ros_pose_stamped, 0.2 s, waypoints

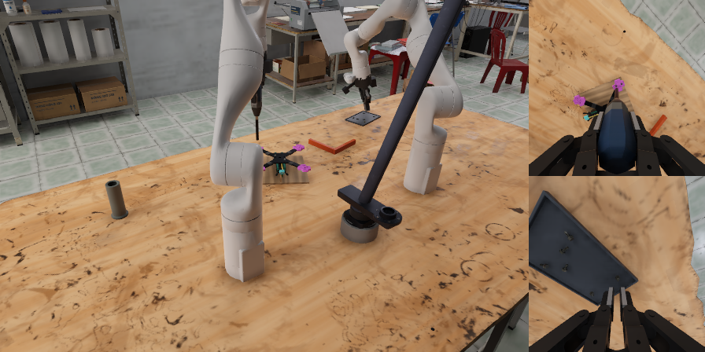R 594 -643 806, -14 -23 -96, 86 -52 0, 8. L 494 17 1009, -1 -1 -100, 60 -80 0, 34. Camera -542 664 1433, 72 -47 -52, -55 -84 0
right_pose: {position: {x: 0.5938, y: -0.6428, z: 0.8058}, orientation: {x: 0.862, y: 0.487, z: -0.120, w: 0.067}}
right_gripper: {position: 0.0080}
left_pose: {position: {x: 0.4940, y: 0.0165, z: 1.0092}, orientation: {x: 0.948, y: 0.318, z: -0.005, w: 0.004}}
left_gripper: {position: 0.0338}

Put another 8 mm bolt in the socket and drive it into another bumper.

right_pose: {position: {x: 0.5946, y: -0.6432, z: 0.8024}, orientation: {x: 0.862, y: 0.487, z: -0.120, w: 0.067}}
right_gripper: {position: 0.0090}
left_pose: {position: {x: 0.4935, y: 0.0168, z: 1.0100}, orientation: {x: 0.948, y: 0.319, z: -0.001, w: 0.001}}
left_gripper: {position: 0.0240}
